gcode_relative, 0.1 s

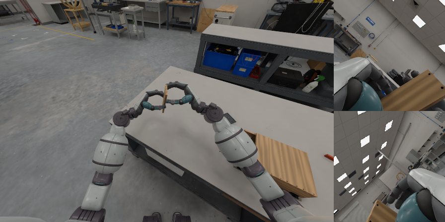R 631 -13 309, -1 100 1, 97 0 26, 73, tips 21 11 153, 30 105 155, 5 105 155. L 648 24 239, 6 -99 -10, -96 -3 -26, 57, tips 21 -19 153, 30 -95 155, 6 -96 155. Base. Head 0 50. Camera 179 0 705, 64 0 -77, 0 -100 0

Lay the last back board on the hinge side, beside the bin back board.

T1 G91 G1 X0.1 Y-13.2 Z0.0 A0.0 B0.0 C0.0 S72.8
T2 G91 G1 X-1.6 Y4.0 Z-0.4 A0.5 B-0.5 C-1.0 S42.1
